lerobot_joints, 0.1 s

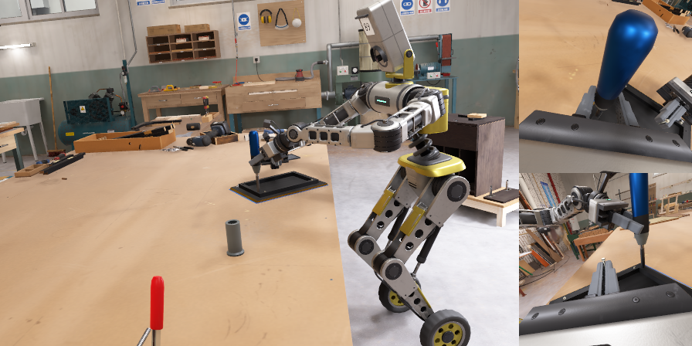R joints 49 32 -57 70 -32 56 -95, 531 -29 99, 8 100 0, 100 -8 0, 2. L joints 77 36 -79 84 -102 33 1, 633 61 140, 60 -61 -52, -72 -70 0, 34. Torso joints 299. Base. Camera 937 1622 521, -19 -95 -26, -97 22 -8
{"right_j1.pos": 49.4, "right_j2.pos": 31.6, "right_j3.pos": -57.0, "right_j4.pos": 70.1, "right_j5.pos": -31.7, "right_j6.pos": 55.6, "right_j7.pos": -94.8, "right_grip.pos": 2, "left_j1.pos": 77.0, "left_j2.pos": 36.4, "left_j3.pos": -78.7, "left_j4.pos": 83.8, "left_j5.pos": -101.6, "left_j6.pos": 33.4, "left_j7.pos": 0.7, "left_grip.pos": 31, "t1.pos": 299.1, "forward.pos": 0.0, "left.pos": 0.0, "turn_left.pos": 0.0}

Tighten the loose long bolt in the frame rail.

{"right_j1.pos": 49.5, "right_j2.pos": 31.5, "right_j3.pos": -57.0, "right_j4.pos": 70.0, "right_j5.pos": -31.7, "right_j6.pos": 55.7, "right_j7.pos": -94.8, "right_grip.pos": 4, "left_j1.pos": 76.7, "left_j2.pos": 36.1, "left_j3.pos": -78.9, "left_j4.pos": 83.5, "left_j5.pos": -101.4, "left_j6.pos": 33.4, "left_j7.pos": 0.5, "left_grip.pos": 22, "t1.pos": 298.9, "forward.pos": -0.1, "left.pos": -0.1, "turn_left.pos": 0.0}
